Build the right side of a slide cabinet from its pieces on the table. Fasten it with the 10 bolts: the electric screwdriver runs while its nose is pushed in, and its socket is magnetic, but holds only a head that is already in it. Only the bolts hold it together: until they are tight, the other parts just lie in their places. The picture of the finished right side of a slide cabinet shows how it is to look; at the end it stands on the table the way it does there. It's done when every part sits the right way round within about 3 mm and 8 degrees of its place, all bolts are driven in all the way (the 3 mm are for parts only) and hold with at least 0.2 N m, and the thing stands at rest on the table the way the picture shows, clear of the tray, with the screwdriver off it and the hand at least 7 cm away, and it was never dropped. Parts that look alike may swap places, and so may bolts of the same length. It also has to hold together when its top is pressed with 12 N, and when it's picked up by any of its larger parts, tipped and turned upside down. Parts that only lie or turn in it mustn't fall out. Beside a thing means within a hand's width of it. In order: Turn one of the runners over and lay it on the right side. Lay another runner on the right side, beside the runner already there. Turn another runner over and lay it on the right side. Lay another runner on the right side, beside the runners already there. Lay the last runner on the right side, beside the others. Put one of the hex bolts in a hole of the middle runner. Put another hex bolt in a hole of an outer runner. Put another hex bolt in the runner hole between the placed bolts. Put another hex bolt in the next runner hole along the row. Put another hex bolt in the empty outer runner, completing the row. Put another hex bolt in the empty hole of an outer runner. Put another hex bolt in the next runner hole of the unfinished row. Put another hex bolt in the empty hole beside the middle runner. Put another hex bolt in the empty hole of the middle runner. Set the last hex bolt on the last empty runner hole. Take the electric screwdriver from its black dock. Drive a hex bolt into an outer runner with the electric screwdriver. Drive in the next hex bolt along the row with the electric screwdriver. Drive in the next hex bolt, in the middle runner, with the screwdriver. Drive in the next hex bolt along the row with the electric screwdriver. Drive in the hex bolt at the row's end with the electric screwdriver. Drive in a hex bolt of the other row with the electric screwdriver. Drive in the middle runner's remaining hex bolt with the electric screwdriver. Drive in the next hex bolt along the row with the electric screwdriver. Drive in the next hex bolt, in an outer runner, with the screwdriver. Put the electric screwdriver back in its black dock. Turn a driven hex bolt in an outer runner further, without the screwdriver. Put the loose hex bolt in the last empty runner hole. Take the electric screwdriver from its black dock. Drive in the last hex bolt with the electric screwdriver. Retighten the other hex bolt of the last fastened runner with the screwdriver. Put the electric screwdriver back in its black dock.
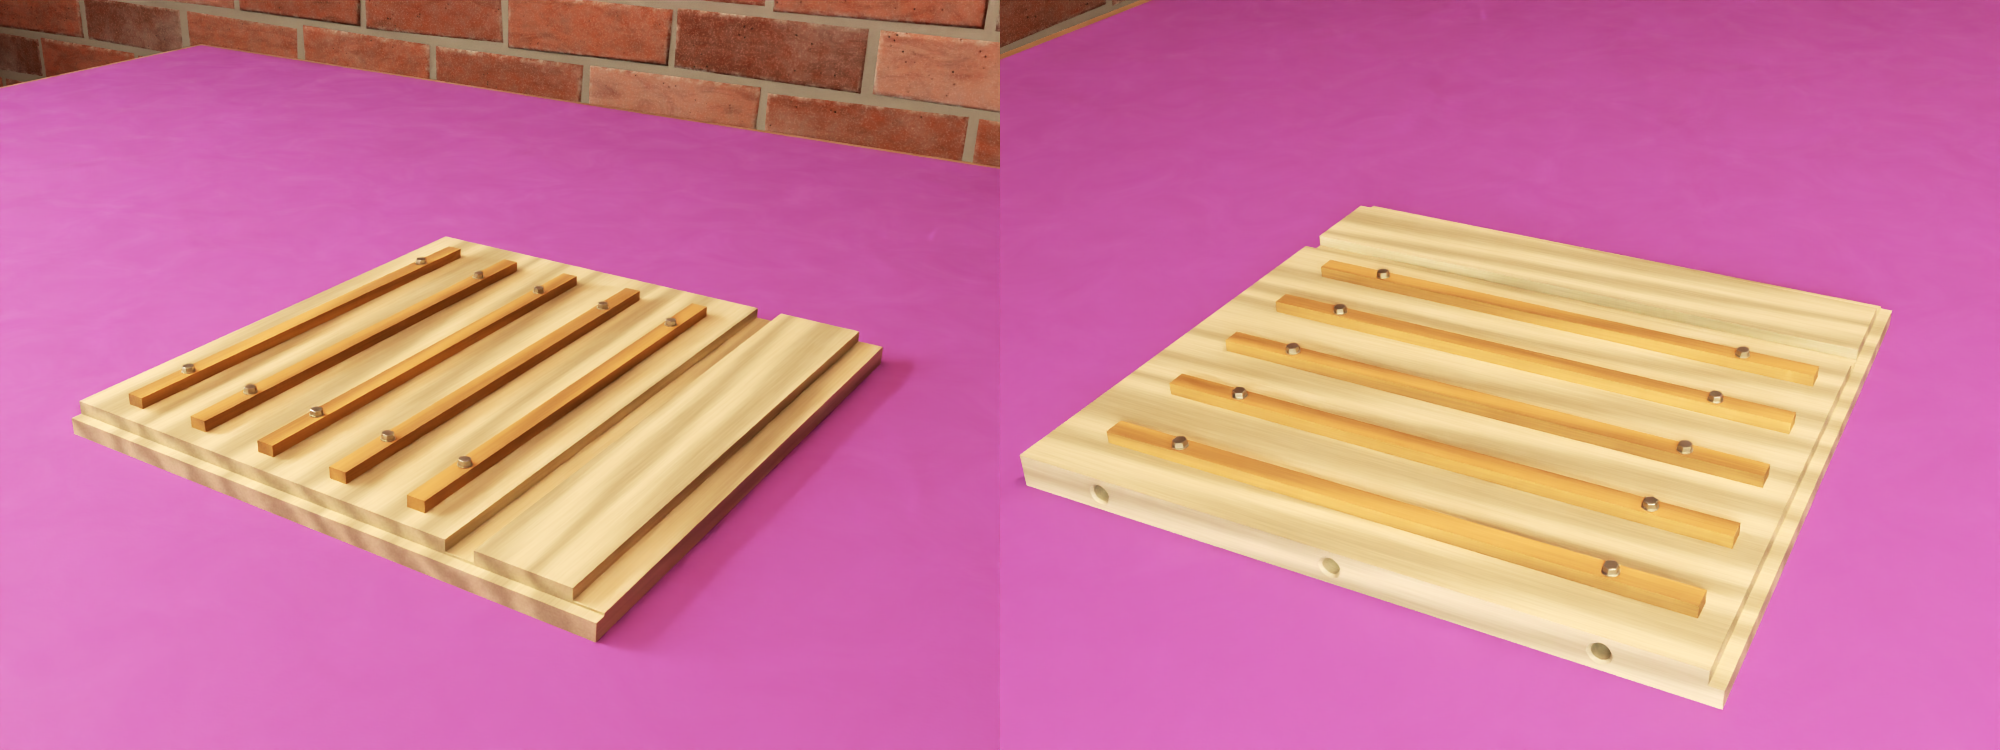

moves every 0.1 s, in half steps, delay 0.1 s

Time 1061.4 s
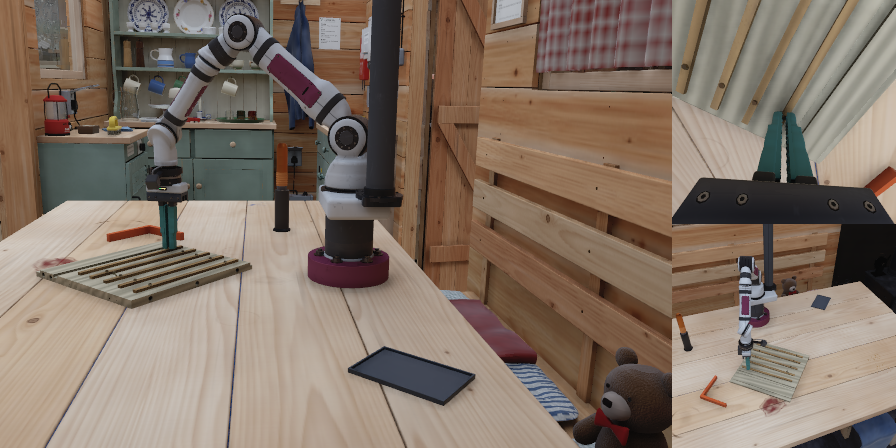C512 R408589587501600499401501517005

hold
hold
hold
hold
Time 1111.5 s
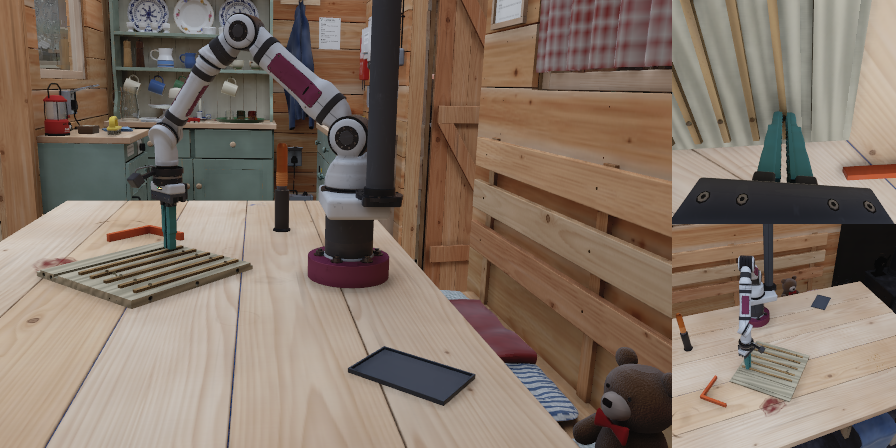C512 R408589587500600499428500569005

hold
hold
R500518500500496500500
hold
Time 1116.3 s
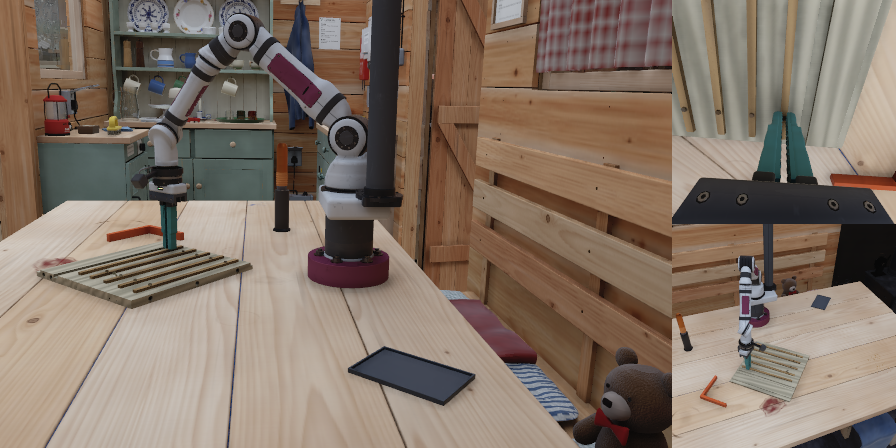C512 R408589587500600499417500556005

hold
R500518500500496500500
hold
R500518500500496500500
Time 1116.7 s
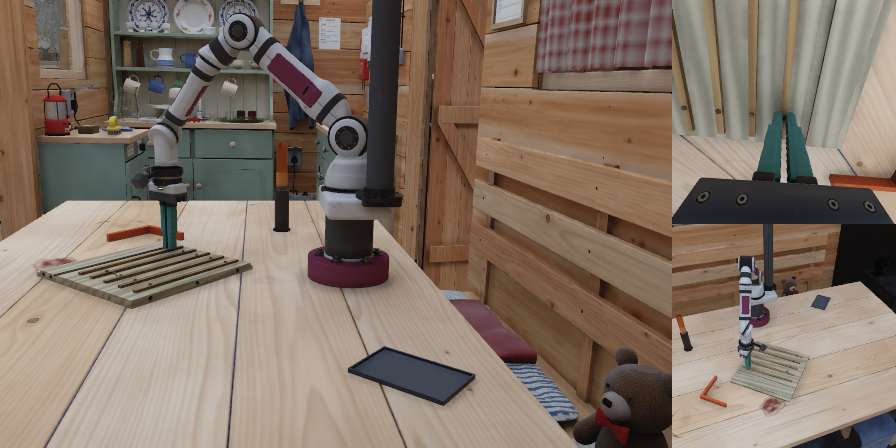C512 R408589587500600499416500555005

hold
R500518500500496500500
hold
R500518500500496500500
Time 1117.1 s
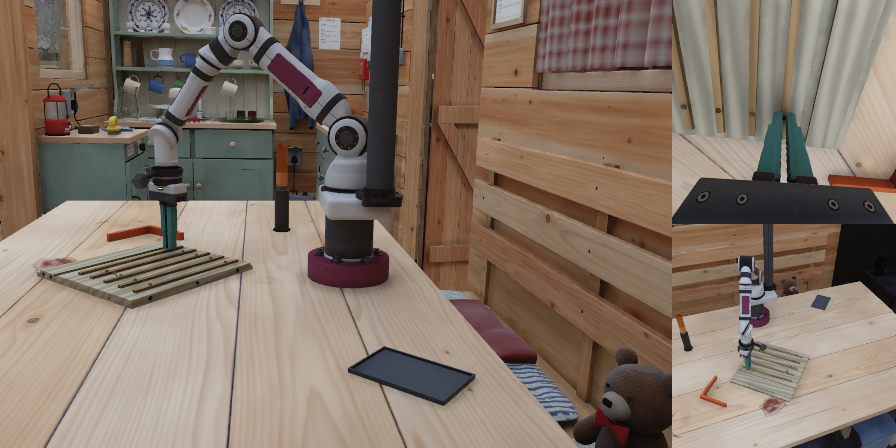C512 R408589587500600499416500554005

hold
R500518500500496500500
hold
R500518500500496500500
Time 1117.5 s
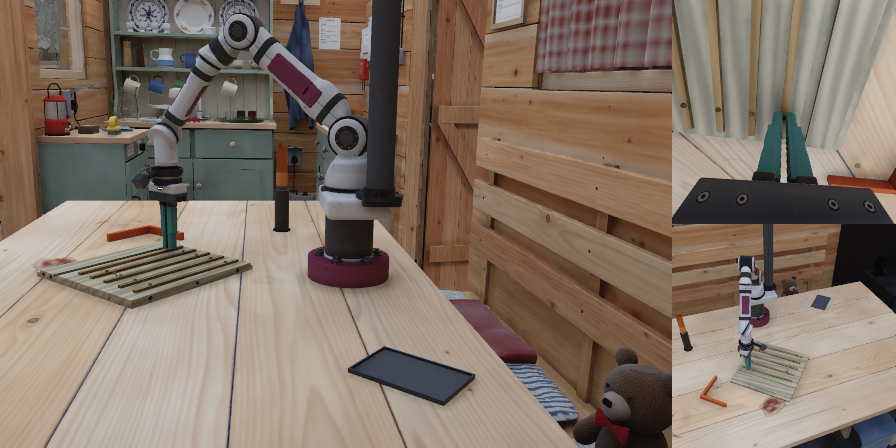C512 R408589587500600499415500553005

hold
R500518500500496500500
hold
R500518500500496500500
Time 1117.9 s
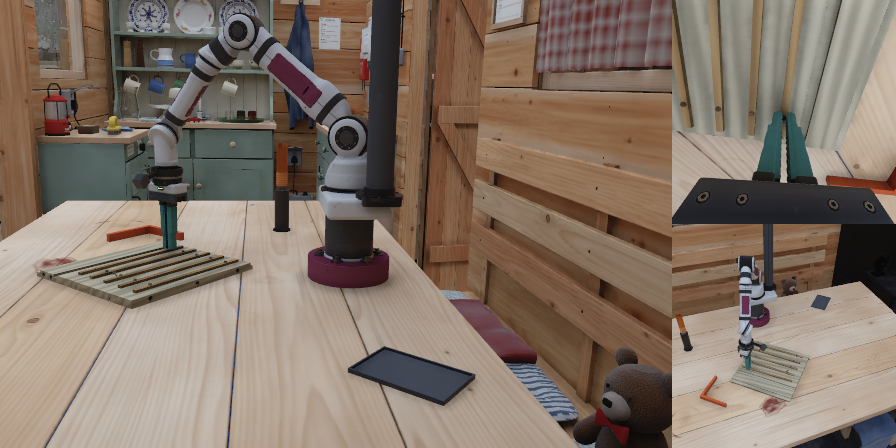C512 R408589587500600499414500552005

hold
hold
hold
hold
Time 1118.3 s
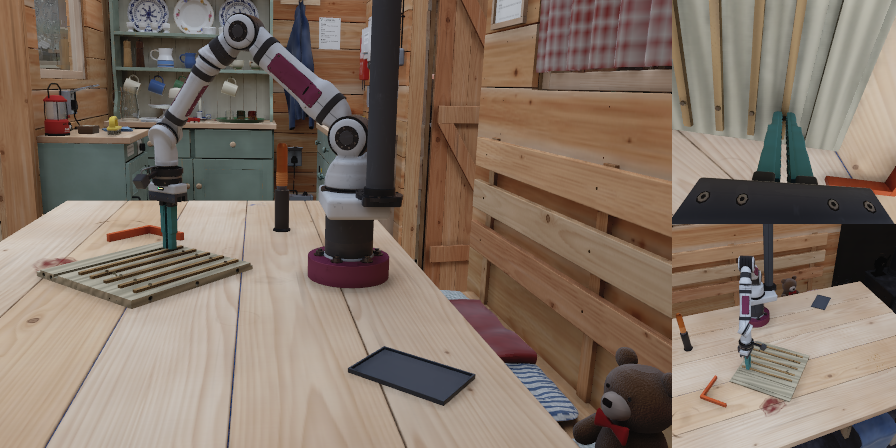C512 R408589587500600499414500551005

hold
hold
hold
hold
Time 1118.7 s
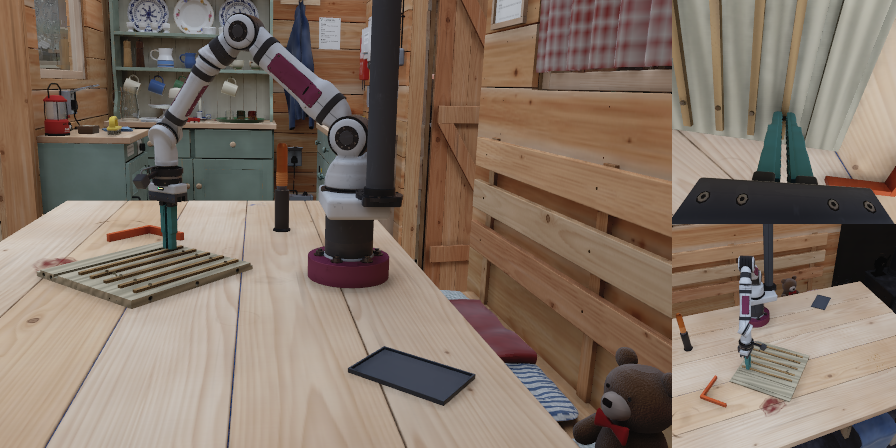C512 R408589587500600499414500550005

hold
hold
hold
hold
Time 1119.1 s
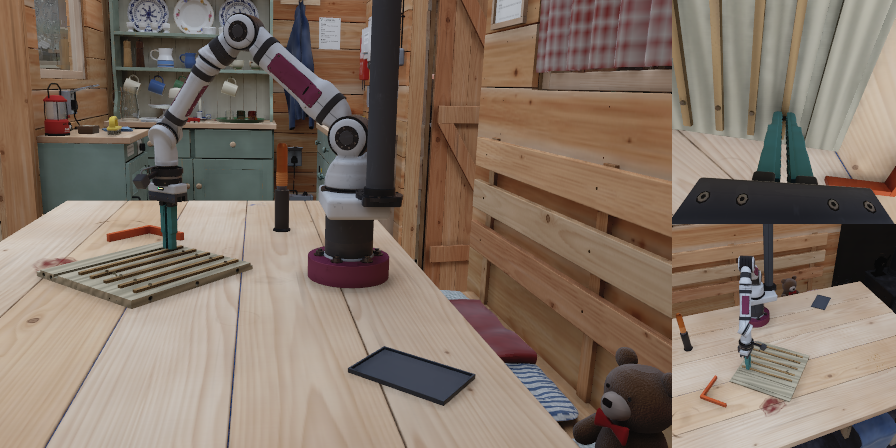C512 R408589587500600499414500550005

R500518500500498500500
hold
R500518500500496500500
hold
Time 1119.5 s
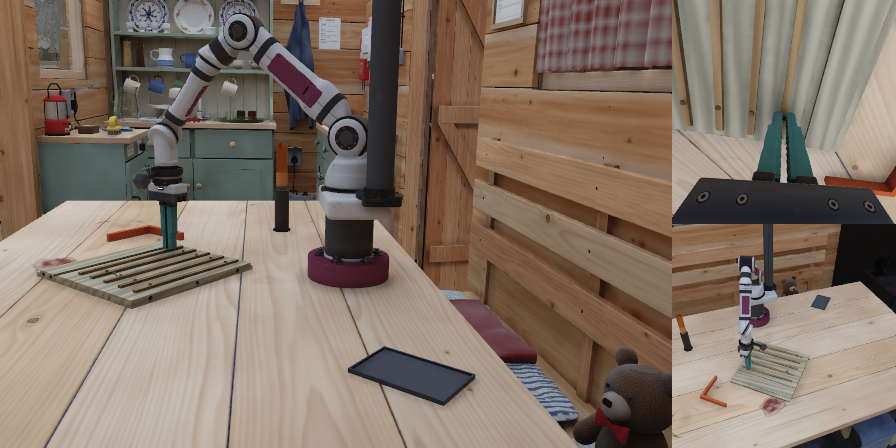C512 R408589587500600499413500550005

R500518500500496500500
hold
R500518500500496500500
R501518502
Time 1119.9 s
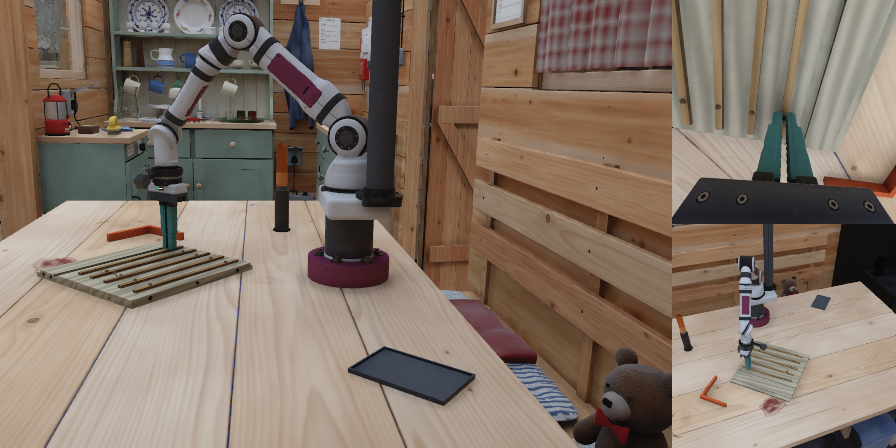C512 R408589587500600499413500549005

R501518502500496500500
hold
R500518500500496500500
hold
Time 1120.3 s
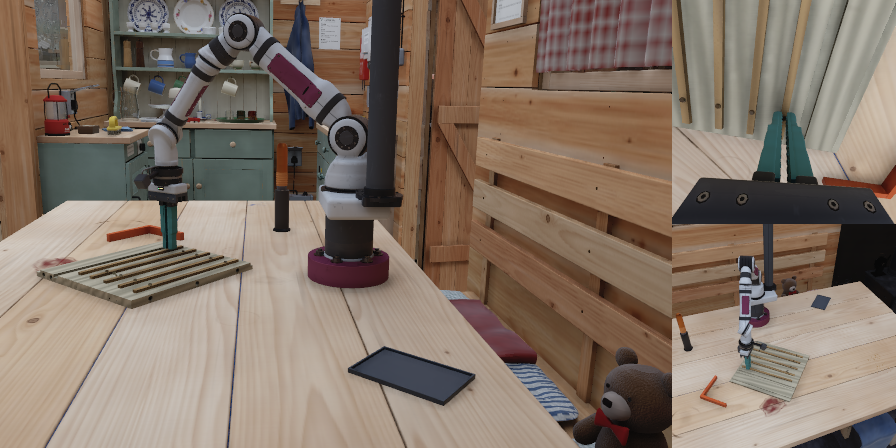C512 R408589587500600499412500548005

R500518500500496500500
hold
R500518500500496500500
hold
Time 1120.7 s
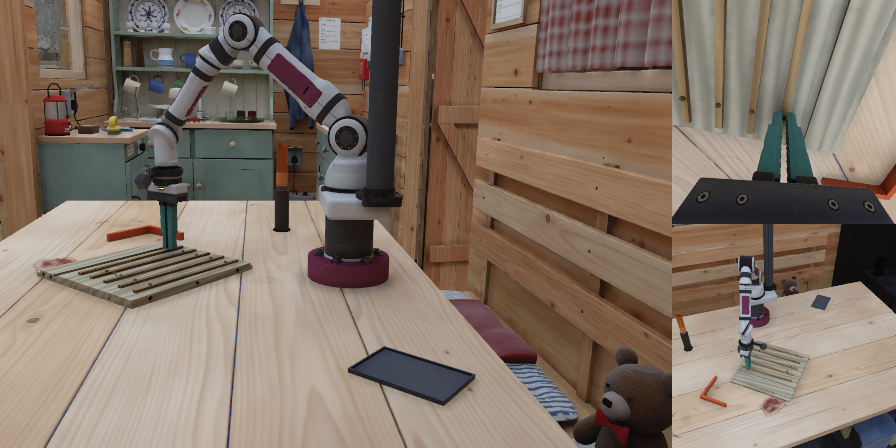C512 R408589587500600499411500546005

R500518500500496500500
hold
R500518500500496500500
hold
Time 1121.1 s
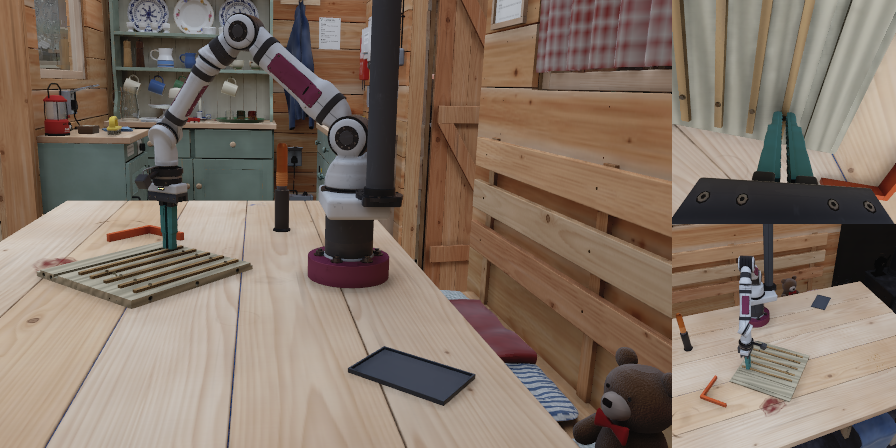C512 R408589587500600499411500545005

R500518500500496500500
R500518500500496500500
hold
R500518500500496500500
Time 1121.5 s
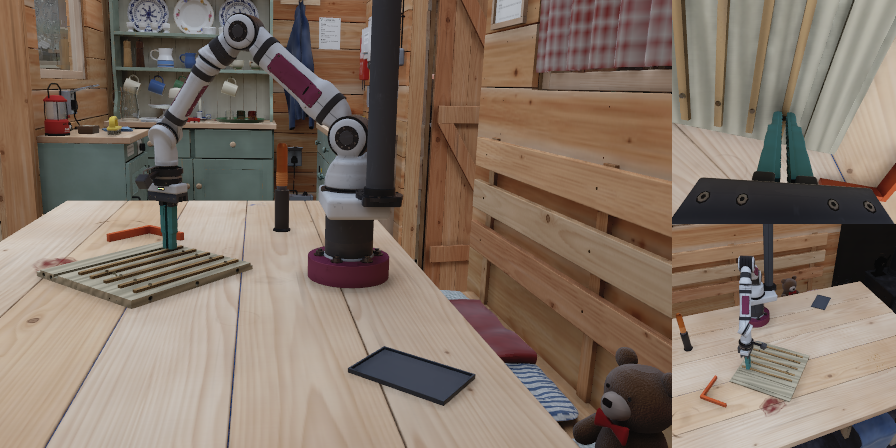C512 R408589587500600499410500544005

hold
R500518500500496500500
hold
R500518500500496500500
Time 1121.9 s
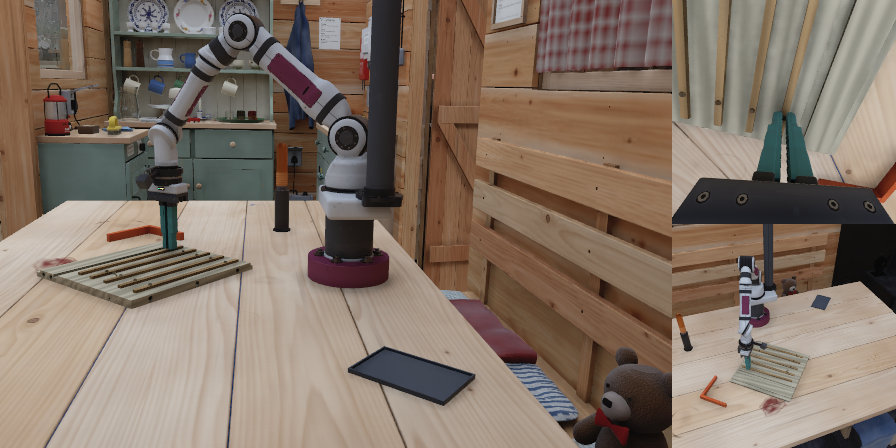C512 R408589587500600499409500542005

hold
R500518500500496500500
hold
R500518500500496500500
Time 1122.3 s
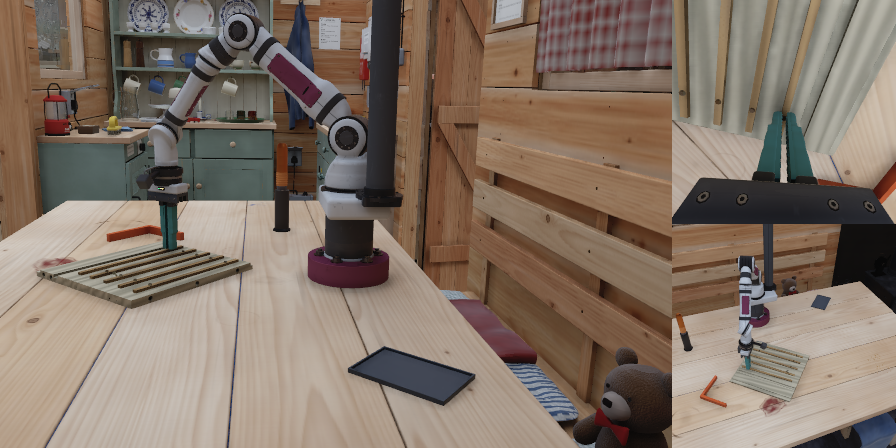C512 R408589587500600499409500541005

hold
R500518500500496500500
hold
hold
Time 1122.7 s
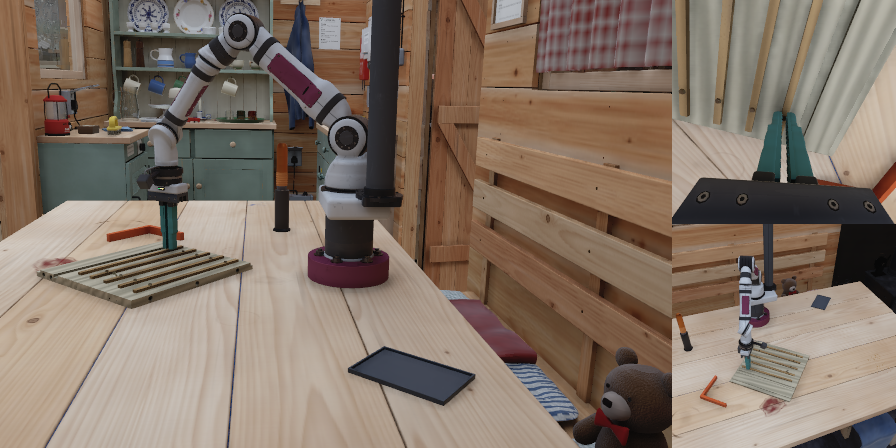C512 R408589587500600499408500540005

R500518500500496500500
hold
R498518501500496500500
hold
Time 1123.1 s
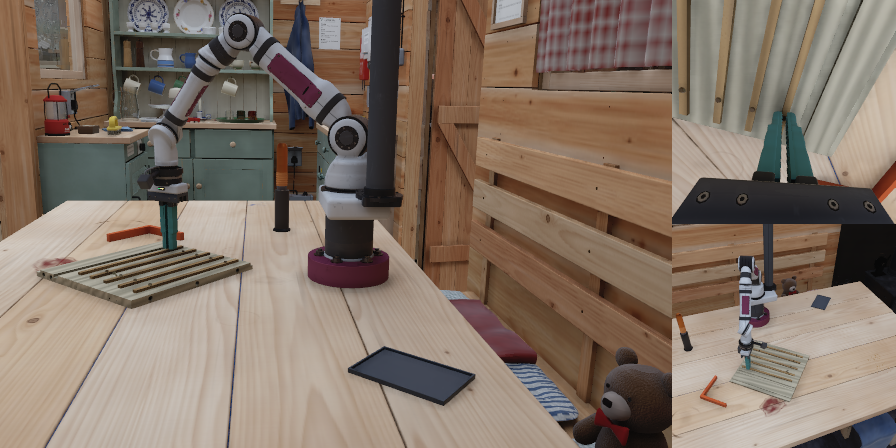C512 R408589587500600499408500539005

R498518501500496500500
hold
R501518502499496503500
hold
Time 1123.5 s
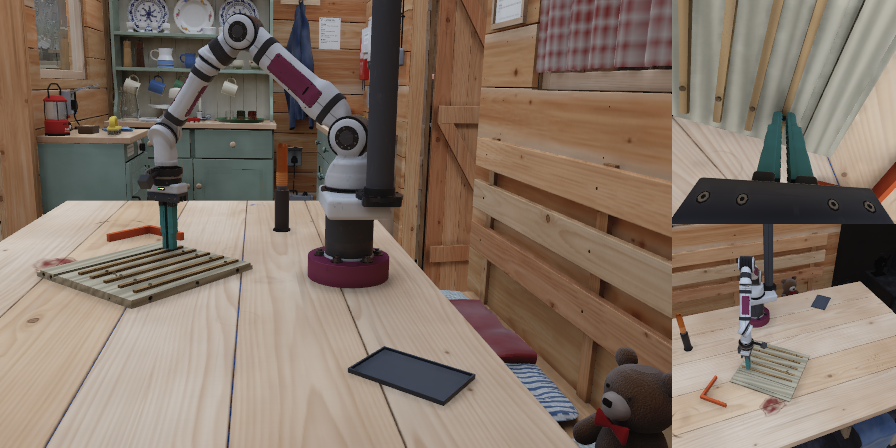C512 R408589587500600499407501537005

R501520502500496500500
hold
R501518502
R501518502500496500500
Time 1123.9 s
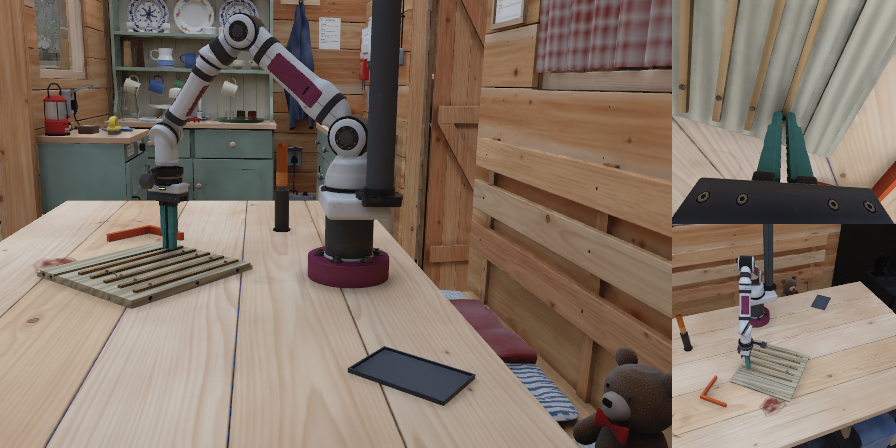C512 R408589587500600499407500536005

hold
R500518500500496500500
hold
R500518500502496499500
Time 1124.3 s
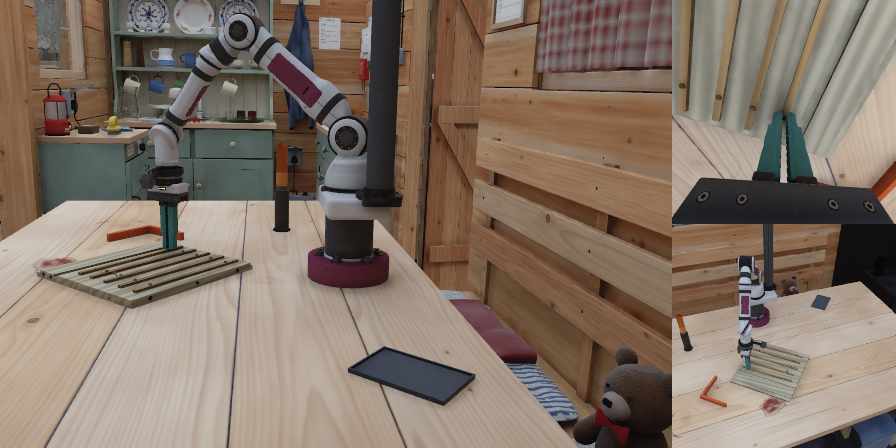C512 R408589587500600499406500535005

hold
R500518500500496500500
R501518502500496500500
R501518502500496500500
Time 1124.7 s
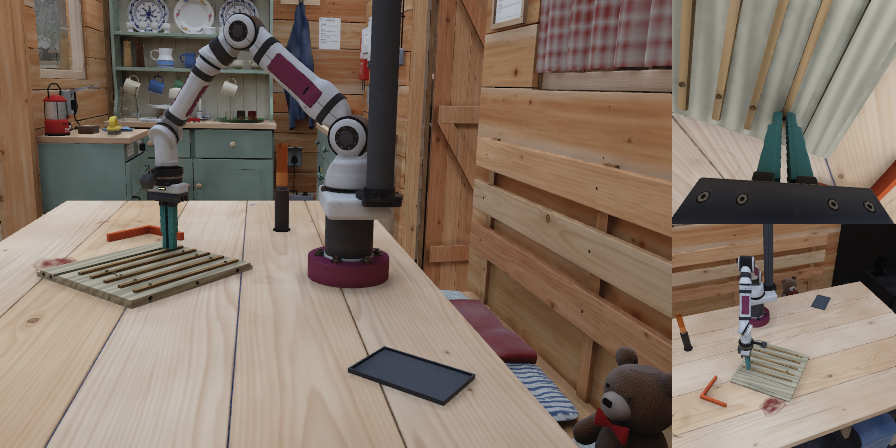C512 R408589587500600499406500534005

R501518502500496500500
R500518500
R500518500500496500500
hold
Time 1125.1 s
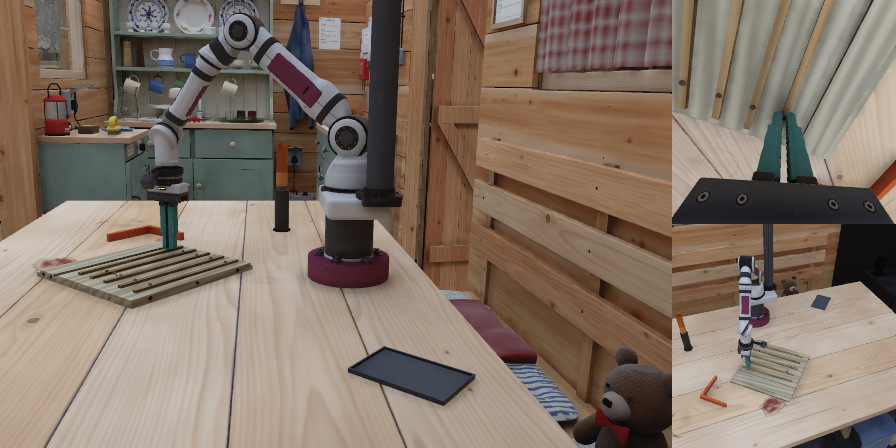C512 R408589587500600499405500532005

R500518500500496500500
hold
R500518500500496500500
hold
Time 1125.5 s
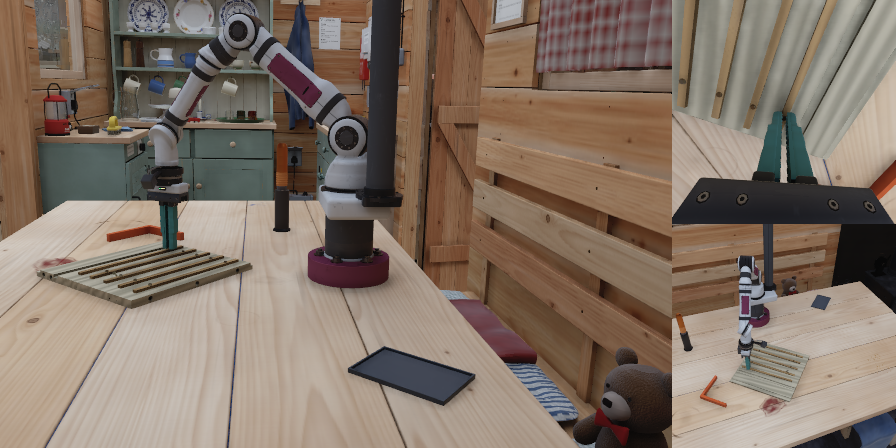C512 R408589587500600499405500531005

R500518500500496500500
hold
hold
R500518500500496500500
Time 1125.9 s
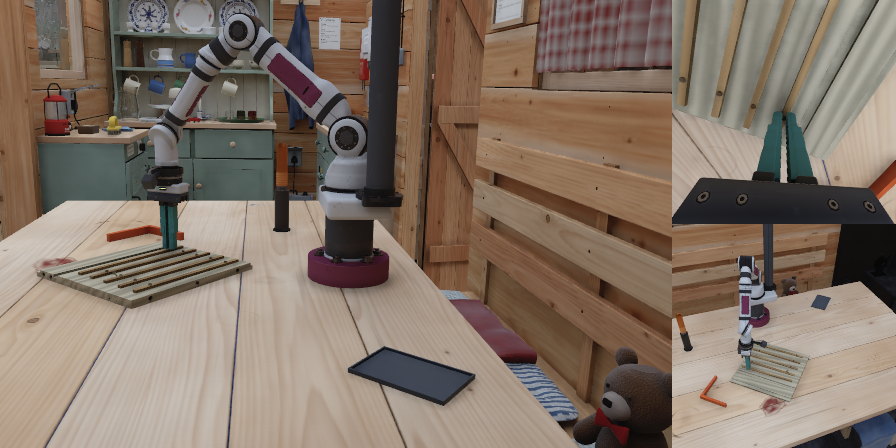C512 R408589587500600499404500529005

hold
hold
R498518501500498500500
R498518501500496500500
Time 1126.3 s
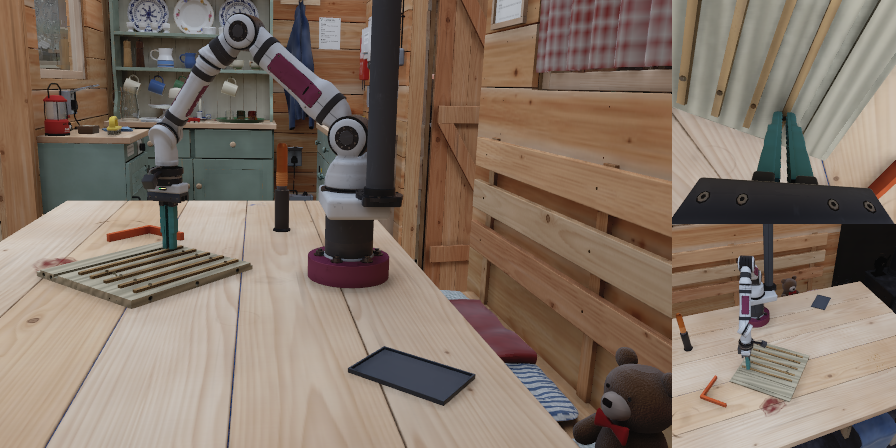C512 R408589587500600499404500528005

hold
hold
R498518501500496500500
hold
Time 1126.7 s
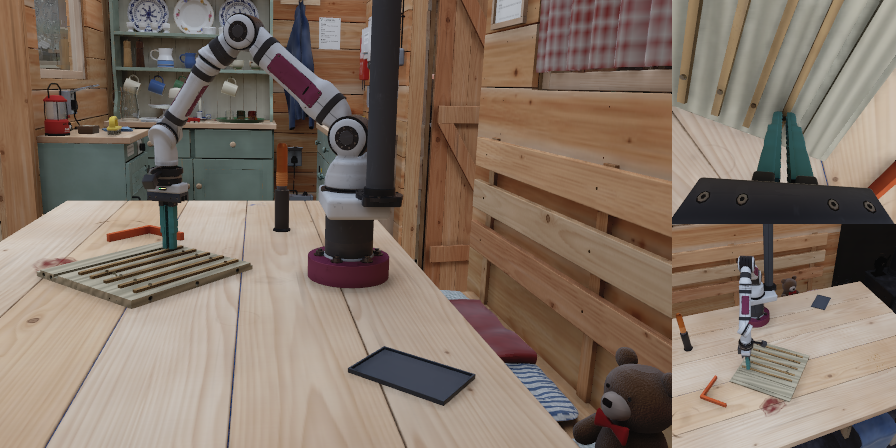C512 R408589587500600499404501527005

hold
hold
hold
hold
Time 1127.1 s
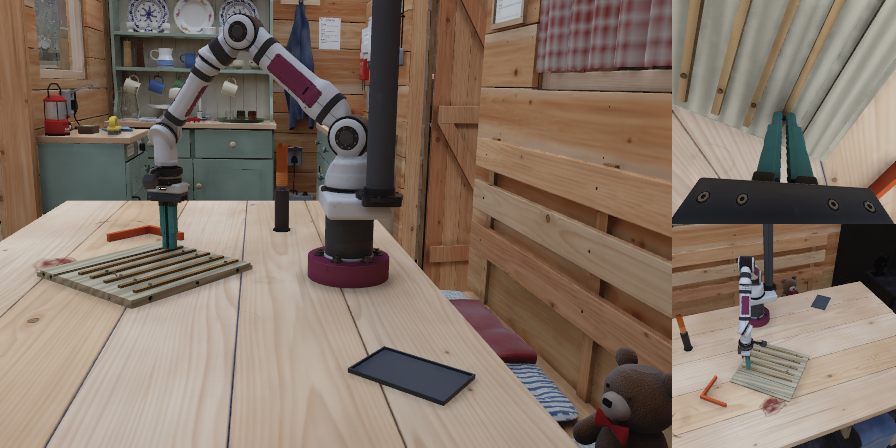C512 R408589587501600499403501526005

hold
hold
hold
hold
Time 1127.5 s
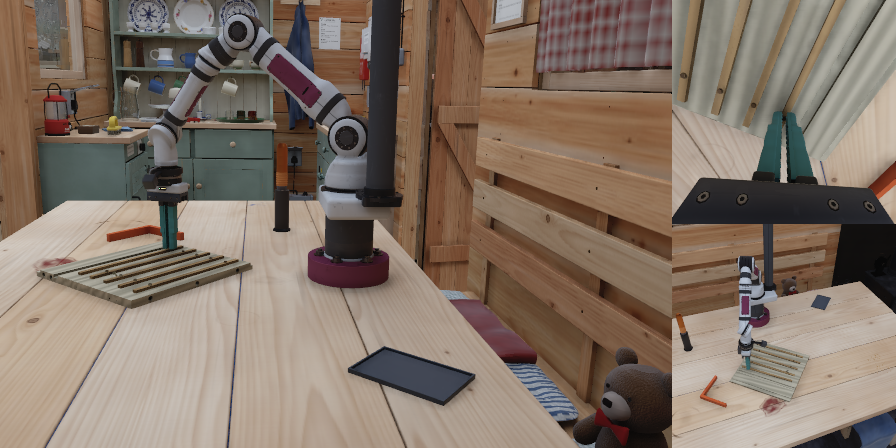C512 R408589587501600499403501526005

hold
hold
hold
R498518501501498502500
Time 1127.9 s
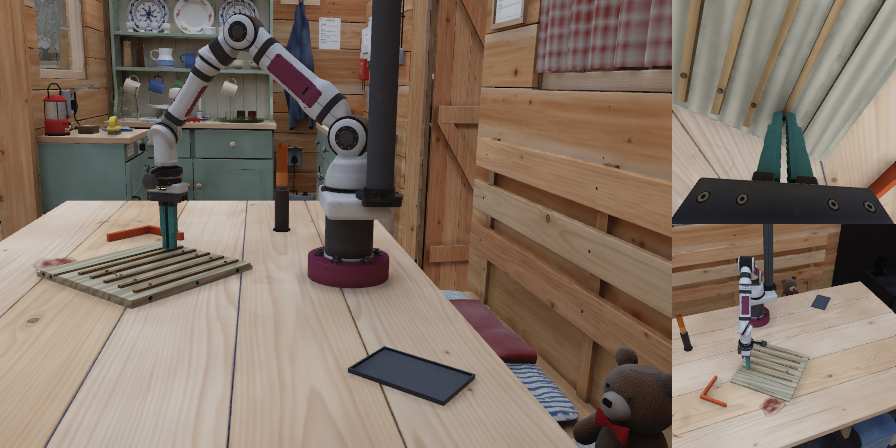C512 R408589587501600499403501526005

hold
hold
R499518503500496500500
hold
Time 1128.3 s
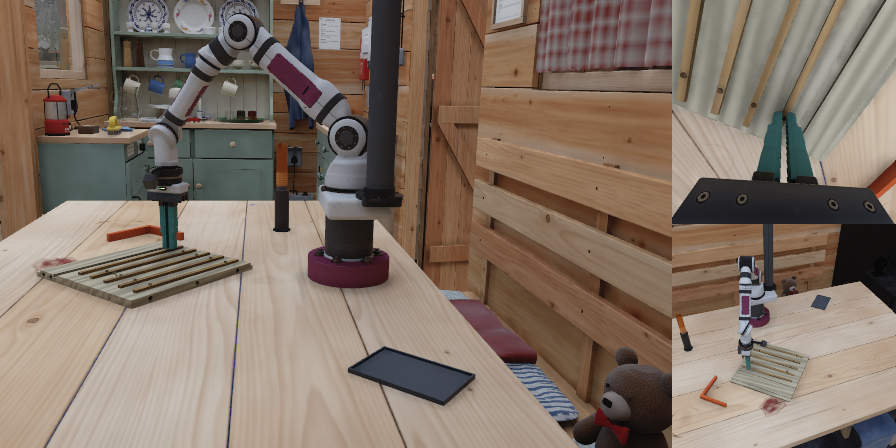C512 R408589587500600499403501525005

R501518502501496502500
R500518500501496502500
R500518500500496500500
hold
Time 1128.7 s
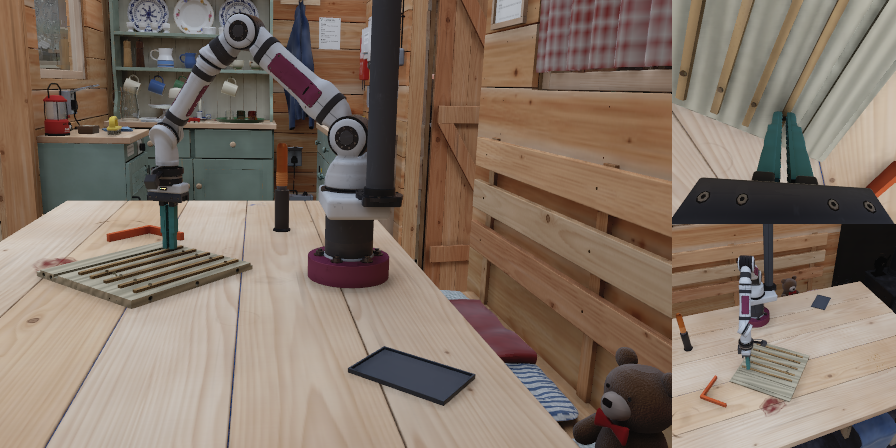C512 R408589587500600499403500523005

R500518500500496500500
hold
R500518500500496500500
R500518500500496500500
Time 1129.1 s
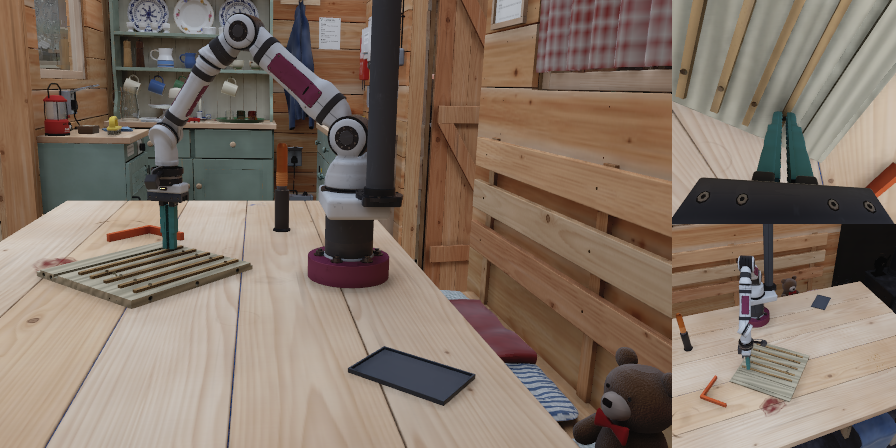C512 R408589587500600499402500522005

R500518500500496500500
R500518500500496500500
R498518501500496500500
R498518501500496500500
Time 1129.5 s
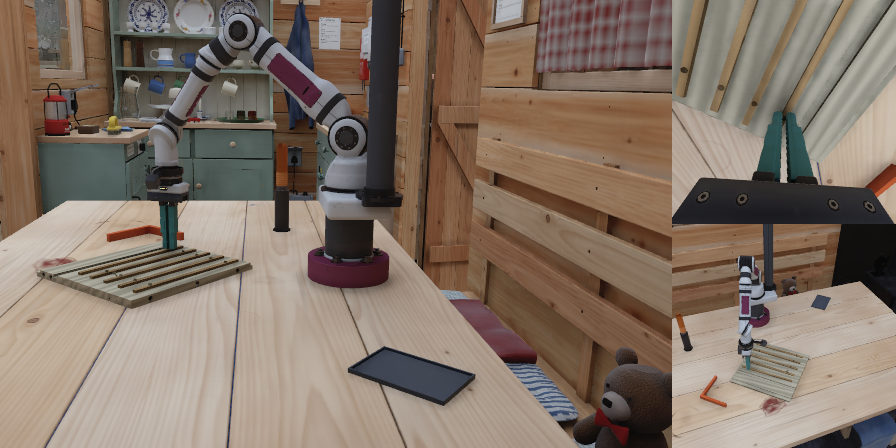C512 R408589587500600499402500520005

R498518501500496500500
R498518501500496500500
R498518501500496500500
R498520501501496502500
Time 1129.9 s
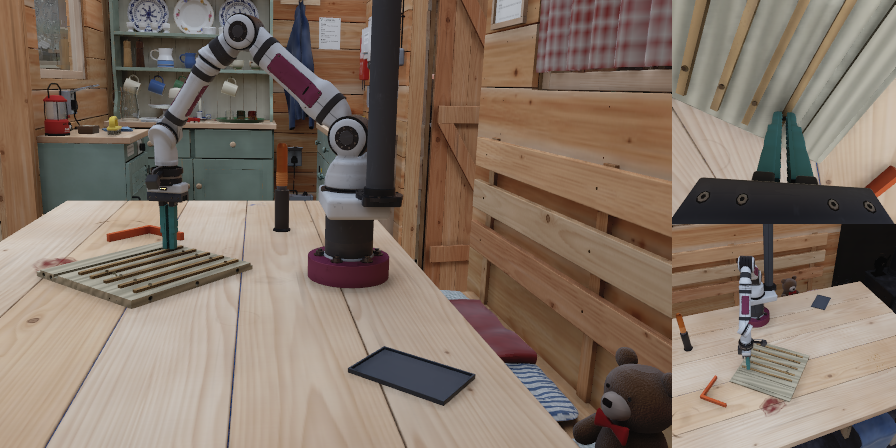C512 R408589587501600499402501519005

R500520500501496502500
R500520500500496500500
R500520500500496500500
R500520500500496500500
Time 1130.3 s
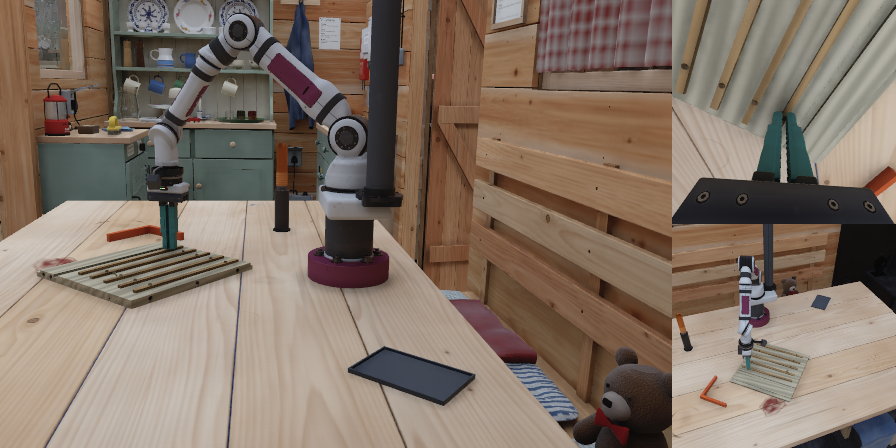C512 R408589587500600499401500517005

R500520500500496500500
R500520500500496500500
R500520500500494500500
hold
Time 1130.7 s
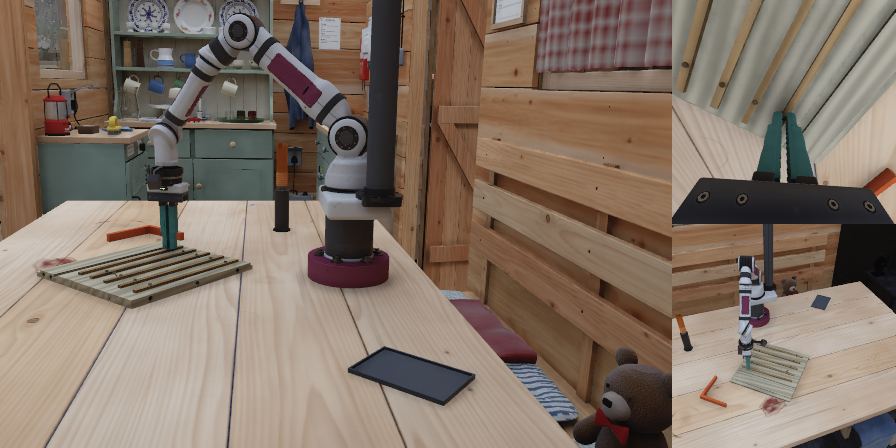C512 R408589587500600499401500515005

R500520500500496500500
R500520500500496500500
R500518500
R500518500500496500500
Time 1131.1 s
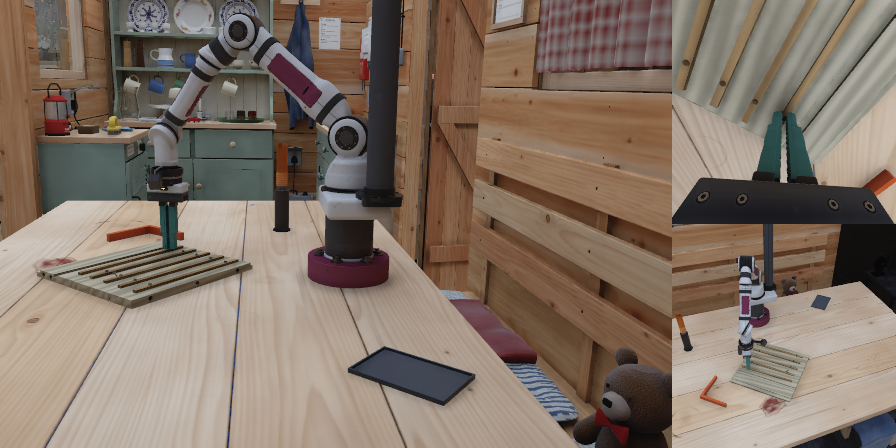C512 R408589587500600499401500513005

hold
R500518500500496500500
R500518500500496500500
R500518500500496500500
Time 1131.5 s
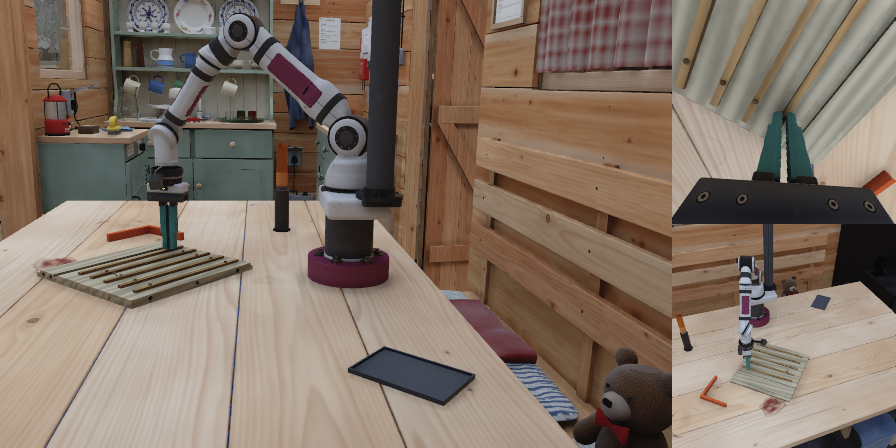C512 R408589587500600499401500512005

R500518500500496500500
R500518500500496500500
R501518502500496500500
R500518500500496500500
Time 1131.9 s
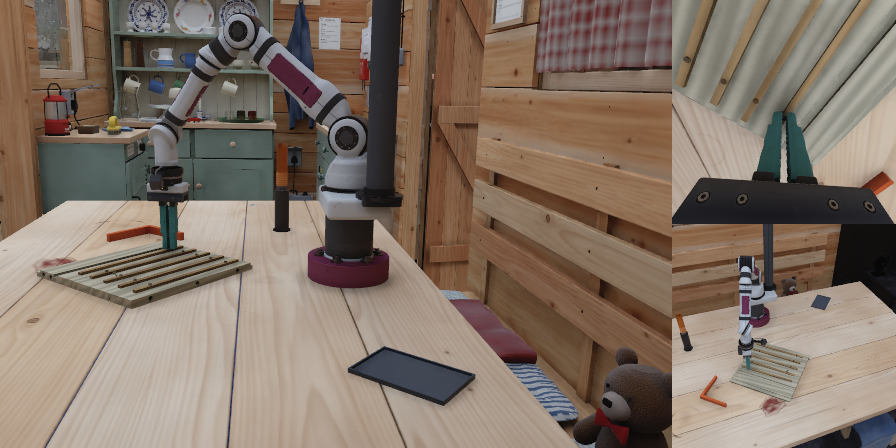C512 R408589587500600499401500510005

R500518500500496500500
R500518500500494500500
hold
hold
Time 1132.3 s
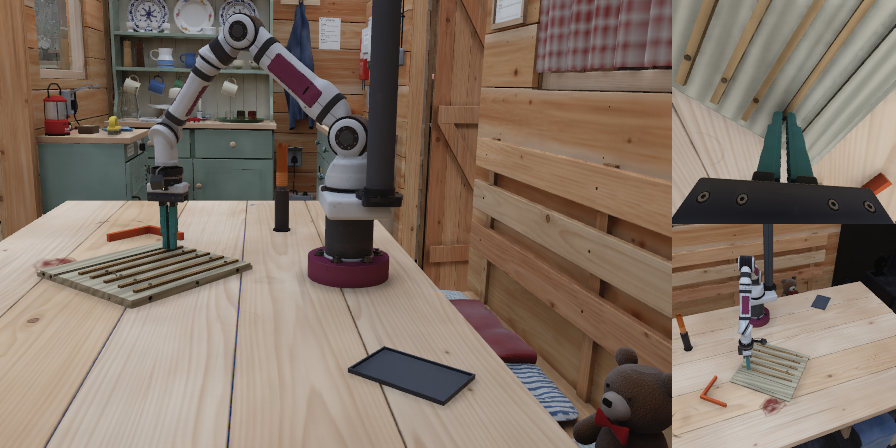C512 R408589587500600499400500508005

R500518500500496500500
hold
R500518500500496500500
hold
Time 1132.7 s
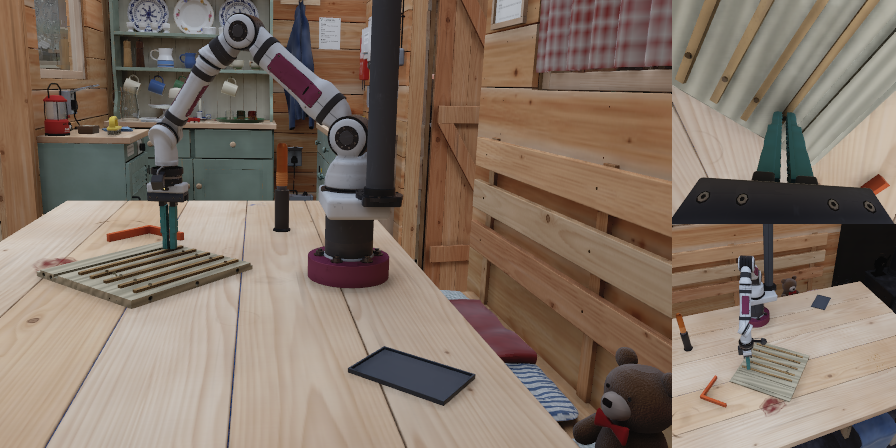C512 R408589587500600499400500506005

R500518500498496501500
hold
R500518500500496500500
R500516500500496500500
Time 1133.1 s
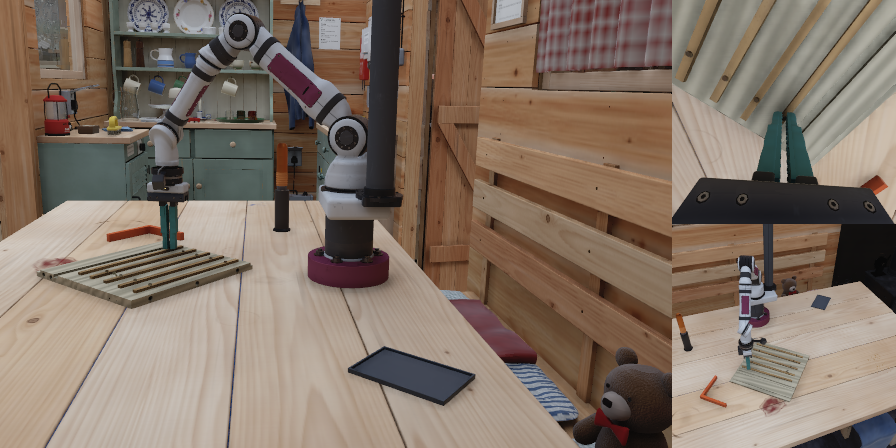C512 R408589587500600499400500505005

R500516500500496500500
R498518501500496500500
R498518501500496500500
R498518501500496500500
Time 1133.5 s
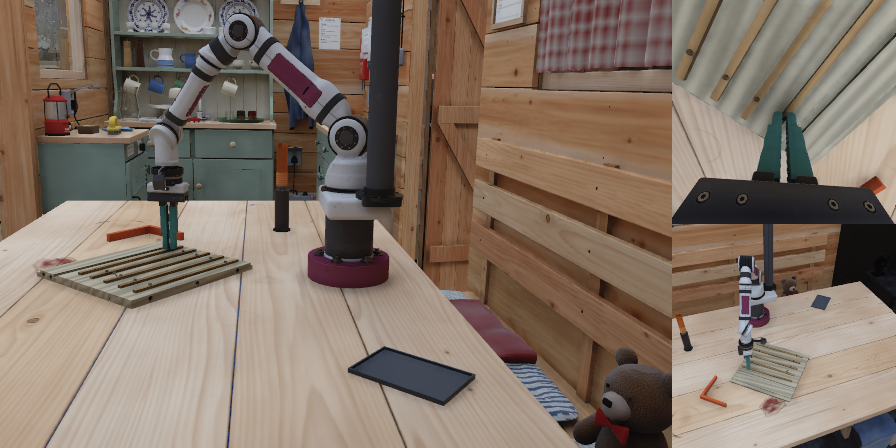C512 R408589587500600499400500503005

R498518501500496500500
R498518501500494500500
hold
hold
